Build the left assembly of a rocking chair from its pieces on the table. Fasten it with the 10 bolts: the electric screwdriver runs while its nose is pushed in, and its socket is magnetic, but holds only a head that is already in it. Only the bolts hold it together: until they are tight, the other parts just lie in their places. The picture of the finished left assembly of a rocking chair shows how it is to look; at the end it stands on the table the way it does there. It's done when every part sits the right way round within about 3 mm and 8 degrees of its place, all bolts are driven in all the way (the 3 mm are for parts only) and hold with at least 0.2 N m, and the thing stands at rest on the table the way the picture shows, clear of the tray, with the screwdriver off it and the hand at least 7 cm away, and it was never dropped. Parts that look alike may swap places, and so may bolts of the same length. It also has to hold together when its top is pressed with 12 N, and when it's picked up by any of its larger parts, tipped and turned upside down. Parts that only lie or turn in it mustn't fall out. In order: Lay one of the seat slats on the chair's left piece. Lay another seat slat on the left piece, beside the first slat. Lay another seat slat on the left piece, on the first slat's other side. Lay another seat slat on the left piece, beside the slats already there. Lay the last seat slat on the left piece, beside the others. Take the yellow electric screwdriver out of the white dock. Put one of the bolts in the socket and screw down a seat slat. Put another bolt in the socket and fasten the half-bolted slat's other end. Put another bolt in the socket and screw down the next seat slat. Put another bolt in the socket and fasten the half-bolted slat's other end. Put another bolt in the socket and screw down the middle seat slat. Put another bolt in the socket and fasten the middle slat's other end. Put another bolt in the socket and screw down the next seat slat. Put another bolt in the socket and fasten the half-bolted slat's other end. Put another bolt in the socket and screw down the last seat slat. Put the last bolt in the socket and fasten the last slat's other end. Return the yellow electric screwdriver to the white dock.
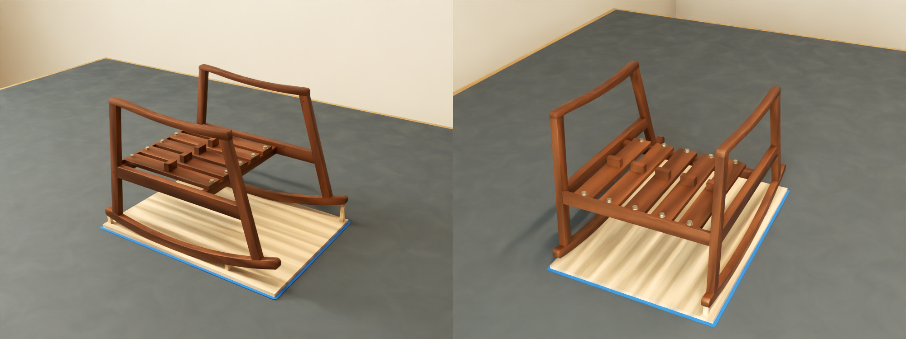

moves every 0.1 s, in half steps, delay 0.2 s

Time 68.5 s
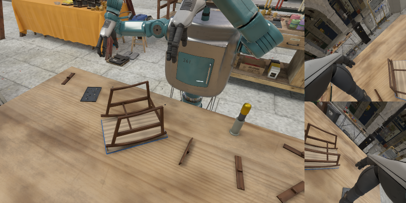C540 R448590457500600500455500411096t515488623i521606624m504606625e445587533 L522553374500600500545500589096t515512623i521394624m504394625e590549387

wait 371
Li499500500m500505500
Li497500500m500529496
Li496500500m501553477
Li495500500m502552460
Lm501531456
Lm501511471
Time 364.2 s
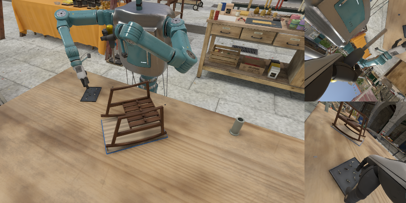C540 R399659476517598505532500405031t516514610i516576608m506544574e355579554 L438569453401511511488490401000t535437603i520465571m505465570e541594436

Rt501510499i501488500
Rt501509499i501489500
Ri501495500
Rt501505500i501496500 Li502489485
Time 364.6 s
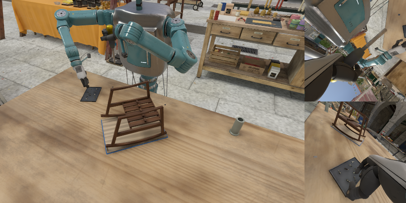C540 R399659476517598505531500405012t517526607i518563608m507544574e355579554 L438569453401511511488490401000t536438603i520464571m505465570e541594436

Rt500506500i500498500
Rt500498500i500497499
Rt500499498i501496498m500500498
Rt500501498i501494497m500500497
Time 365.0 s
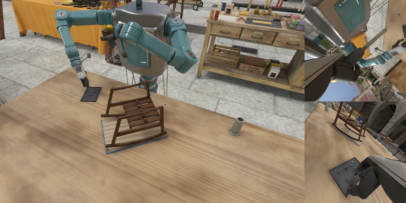C540 R399659476517598505531500405004t517532607i518559608m507544574e355579554 L438569453401511511488490401000t536437603i520464571m505465570e541594436

Rm500500497
Rt500503499m500500497 Li501489485
Rt501503499i500499500m500500497
Rt500498502i499506503m500499500
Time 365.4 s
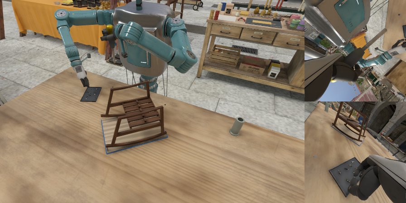C540 R399659476517598505532500405000t518534605i519553605m507544570e355579554 L438569453401511511488490401000t536437603i520464571m505465570e541594436

Rt500501502i499506503m500500502
hold
Rm500500502
Rm500500502
Rm499500502
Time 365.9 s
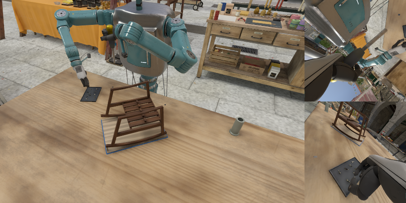C540 R399659476517598505531500405002t518535606i518559608m507543572e355579554 L438569453401511511488490401000t535437603i519464571m505465570e541594436

Rm499500502
Li502490484
Rm500500501 Lm501488487
hold
hold
hold
hold
hold
Lm500488488
hold
hold
hold
Li502489485
hold
hold
hold
hold
hold
hold
hold
hold
hold
Lm500488487
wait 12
Lm499488487
hold
hold
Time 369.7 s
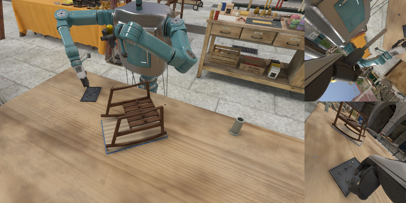C540 R399659476517598505532500405002t518535606i518559608m506543574e355579554 L438569453401511511488490401000t535437603i520464571m505465570e541594436

hold
hold
Lm501488487
Li503490485
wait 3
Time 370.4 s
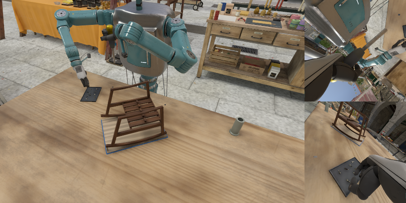C540 R399659476517598505531500405002t518535606i518559608m506543574e355579554 L438569453401511511488490401000t536437603i520464571m506465570e541594436

hold
hold
hold
Li502489485
hold
hold
hold
Li501489485m500488488
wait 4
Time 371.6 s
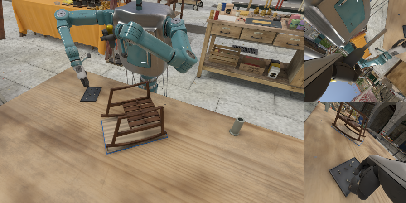C540 R399659476517598505532500405002t518535606i518559608m506543574e355579554 L438569453401511511488490401000t535437603i520465571m505465570e541594436

hold
hold
hold
hold
hold
Li502490484
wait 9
Li503489485
hold
Lm500488487
hold
hold
hold
Li502490485
hold
hold
hold
hold
hold
Li501489485
hold
hold
hold
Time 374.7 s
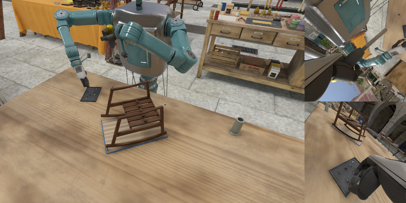C540 R399659476517598505532500405002t518535606i518559608m506543574e355579554 L438569453401511511488490401000t535437603i519464571m505465570e541594436

hold
hold
hold
hold
hold
hold
Li502490484
hold
hold
hold
hold
hold
hold
hold
Li503489485
hold
hold
hold
hold
hold
Li502489485
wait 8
Li501489485
hold
hold
hold
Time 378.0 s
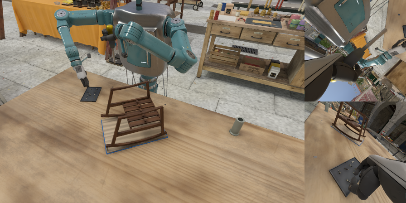C540 R399659476517598505532500405002t518535606i518559608m506543574e355579554 L438569453401511511488490401000t535437603i519464571m505465570e541594436

hold
hold
hold
Li502489485
hold
hold
hold
hold
hold
hold
Li503489485
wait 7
Li502489485
R500498500
R499492497500496500500
R499492497500492500500
R501504498
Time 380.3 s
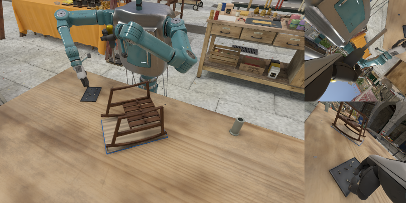C540 R399659476517598506532500405002t518535606i518559608m506543574e355579554 L438569453401511511488490401000t536437603i520465571m505465570e541594436

R502516501
R500516500
R500510500
R500504500 Li501489485
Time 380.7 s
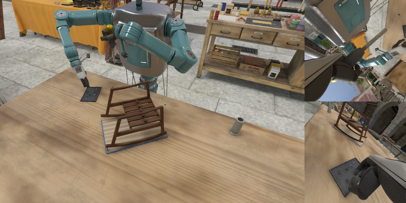C540 R399660476517598506535500406002t518535606i518559608m506543574e355580553 L438569453401511511488490401000t536437603i520465571m505465570e541594436

hold
hold
R500500500 Lm501488488
hold
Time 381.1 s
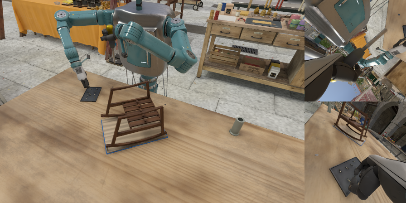C540 R399661476516598506535500406002t518535606i518559608m506543574e355580553 L438569453401511511488490401000t535437603i519464571m506465570e541594436

hold
hold
Li502489485
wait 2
R500502500
R500506500 Lm500488487
R500510500
R500512500
R500512500500502500500
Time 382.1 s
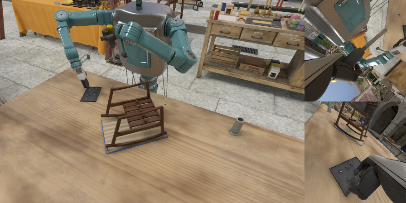C540 R399662476516598506535500406002t518535606i518559608m506543574e355581552 L438569453401511511488490401000t535437603i519464571m506465570e541594436

R499510502
R499510502 Li503490485
R500510500500502500500
R500510500e501498492
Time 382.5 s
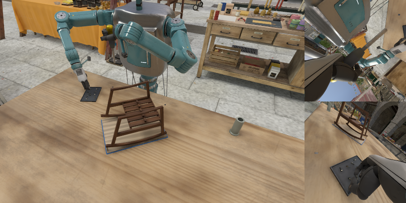C540 R399664476517598506534500406002t518535606i518559608m506543574e356582552 L438569453401511511488490401000t535437603i519464571m506465570e541594436

R500512500
R500510500
R500510500
R500510500 Li502489485
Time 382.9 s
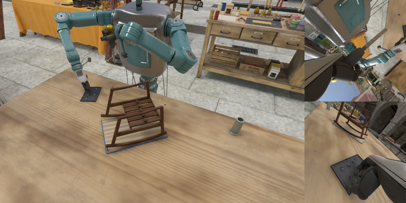C540 R399667476517598506533500406002t518535606i518559608m506543574e356582551 L438569453401511511488490401000t536437603i520464571m506465570e541594436

R500510500 Lm499488487
R500508500
R500508500
R500506500
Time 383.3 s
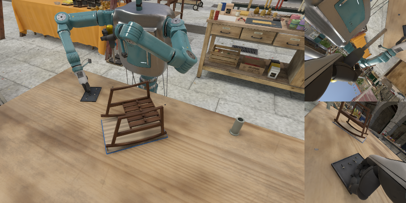C540 R399669476517598506533500406002t518535606i518559608m506543574e356583550 L438569453401511511488490401000t536437603i520465571m505465570e541594436

R499506502 Li502489485
R500500500
hold
Ri500499500 Lm501488488
hold
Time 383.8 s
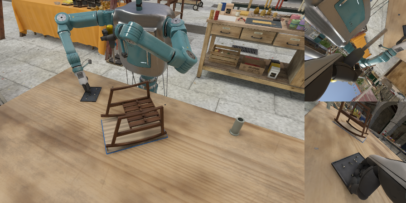C540 R399669475517598506533500406001t518535606i518559608m506543574e356584550 L438569453401511511488490401000t536437603i520465571m505465570e541594436

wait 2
R499500502
R499502502 Li501489484
R499504502
R500504500t500502499i500497499m500500499
Rt501504498i501495498m500500497
Rt501505498i501495498
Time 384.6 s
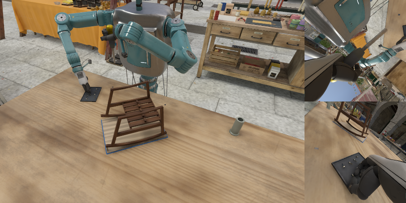C540 R399669476517598506533500406000t518535606i518558608m506543574e356584550 L438569453401511511488490401000t535437603i519465571m506465570e541594436

Rt500504498m500500497
R500502500t500503499i500497499m500500497
Rm500500497 Li502489485
Rt500502500m500500497
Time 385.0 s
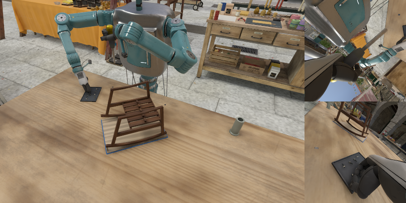C540 R399670476517598506533500406000t518540604i519554606m506543570e356584550 L438569453401511511488490401000t535437603i519465571m506465570e541594436

Rt500503499i500497499m500500497
Rm500500497
Rm500500497
hold
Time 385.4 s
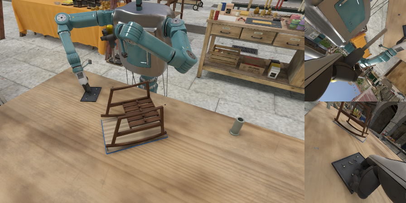C540 R399670476517598506533500406000t518540604i519553606m506543566e356584550 L438569453401511511488490401000t535437603i519464571m506465570e541594436

Rt500504499m500501498
Lm500489487
Ri501496499m500501499 Li503490484
Rm500501499
hold
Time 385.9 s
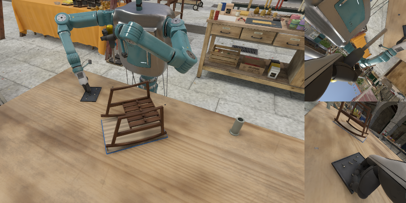C540 R399670476517598506533500406000t518540605i519553607m506544563e356584550 L438569453401511511488490401000t535437603i519464571m506465570e541594436

hold
R500498500t500502499i500498499
R500488500
R500480500t500501499i500499499m500500501 Li502489485
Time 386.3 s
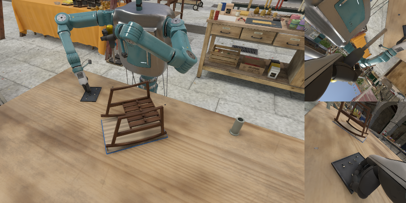C540 R399669475517598506533500406000t518540605i520553607m506545563e356584550 L438569453401511511488490401000t536438603i520465571m506466570e541594436

R500478500m500499502
R500482500m500499503
R500488500t500501500i500499500m500499503
R500492500m500500503
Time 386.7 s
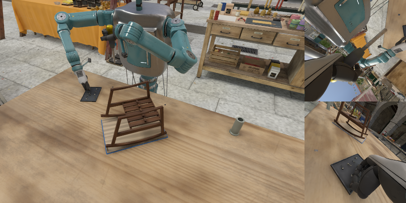C540 R399666476516598506533500406000t518540605i519553607m506545564e356582551 L438569453401511511488490401000t536437603i520465571m506466570e541594436

hold
Rm500500502
hold
hold
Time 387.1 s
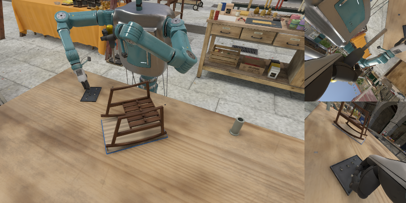C540 R399664476517598506533500406000t518540605i519553607m506544567e355582552 L438569453401511511488490401000t536437603i520465571m506466570e541594436

Rm500500501 Li501489485m500488488
hold
hold
Rm500500501
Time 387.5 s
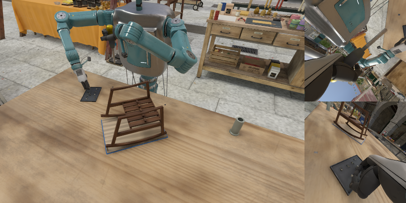C540 R399664476517598506533500406000t518540605i519553607m506544568e356582552 L438569453401511511488490401000t535437603i519465571m505465570e541594436

hold
hold
Li502489485
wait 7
Li503489485
hold
hold
hold
hold
hold
hold
R504492500t500502499i500498499m500500499 L500498500
R512480496501502496500m500500498 L500496500i502489485
R528468489503502491500 L501492503
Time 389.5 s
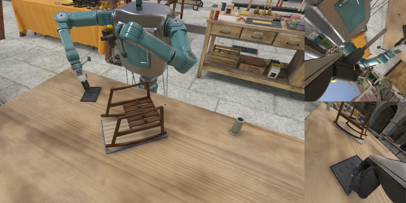C540 R399664476517598506533500406000t518540605i519553607m506544569e356581552 L438569453401511511488490401000t536437603i520465571m505465570e541594436

R544462480507500481500m500500498 L501492503501502498500
R550460474510500474500 L500490500
R548464475511502470500t501503499m500501498 L500490500
R542470479510504467500 L500490500500502500500
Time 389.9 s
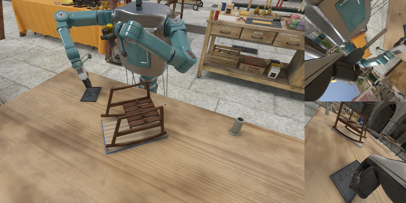C540 R406657473526596509533500405000t518540605i519553607m506544567e356581548 L438568453401511512487491401000t536437603i520465571m505465570e540593436

R539476482511502466500 L502490501500504500500
R532478482511502466500 L500488500501504498500
R530480483510502467500 L500486500501504498500
R528480487510504467500 L500486500501506498500
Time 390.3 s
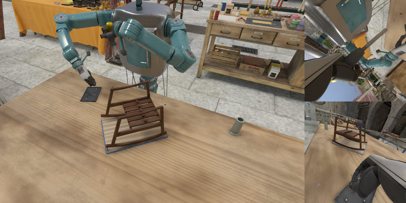C540 R416651468548586516531500405000t518540606i519553607m506545565e357586545 L438566453402511514485491402000t536437603i520465571m505465570e539592436

R528482487511504466500 L500484500501506498500
R526484486511502466500 L499484502501506498500
R526486488510502467500e509530486 L501486503501506498500i501489485
R526486488510502467500 L502486501
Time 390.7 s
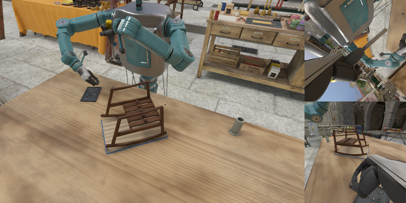C540 R423646465568571521529500404000t518540606i519553607m506545565e359593542 L438563453402512518481491402000t536437603i520465571m505465570e536590435

R526486488511502466500e514544490 L502486501500502500500
R524488488511502466500 L501490503500502500500
R526488488508504467500e520556497
R528488489508504467500 L500502500
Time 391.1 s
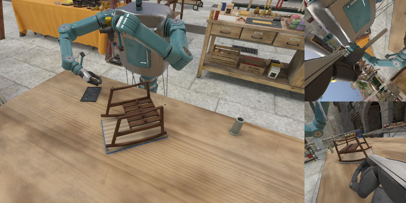C540 R429642463583550525528501404000t518540606i519553607m506545565e362601540 L439560453403512520479492403000t535437603i519464571m505465570e535589435

R528488489511502466500e527558497 L500506500i502489485
R528488487511502466500 L500506500501500498500
R530486488508502467500e531556497 L500506500
R535482487508504467500 L502504501
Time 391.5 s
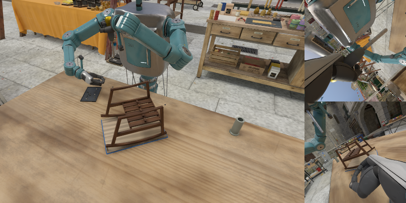C540 R435639460593527526527501404000t518540606i519553607m506545565e367613539 L439561454403512521478492403000t535437603i519464571m505465570e535589435

R538480484510504467500e539552493 L500504500
R545476483508502467500e546554491 L500502500
R552472481508502467500e553556490 L500502500i503489485
R557466479507502469500e554552488 L500502500
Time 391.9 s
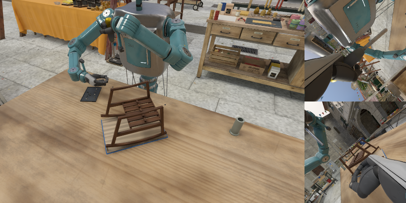C540 R442634457597502525525501403000t518540606i519553607m506545565e375624537 L439562454403512521478492403000t535437603i519464571m505465570e535590435

R555460478506502472500e554546488
R543460482505502481500e544534491 L500502500
R523464489503502491500e527518497
R508472496
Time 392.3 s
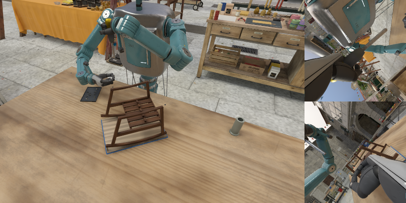C540 R454625453595480524524500403000t518540606i519553607m506545565e386633534 L439562453403512521478492403000t536437603i520465571m505465570e535590435

R502482501
R500492500
L502500501i502489485
R500498500
